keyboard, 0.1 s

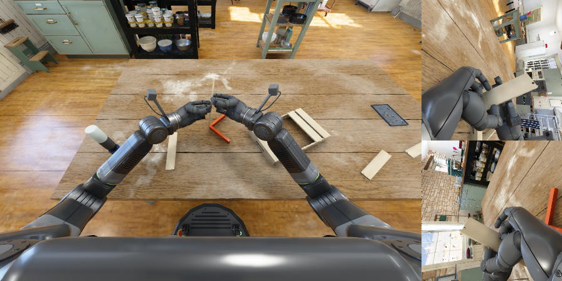R -2 340 398, -96 -20 17, 6 48 88, 30, tips 16 16 107, 16 78 108, 6 44 74, -10 40 66, -21 39 59. L 7 365 383, 98 -14 11, 3 -47 -88, 20, tips 17 -23 107, 17 -69 108, 6 -45 63, -10 -43 56, -22 -42 51. Base. Head 0 53. Camera 1324, 0 85 53, 100 0 0

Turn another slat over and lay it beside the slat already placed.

L> x15
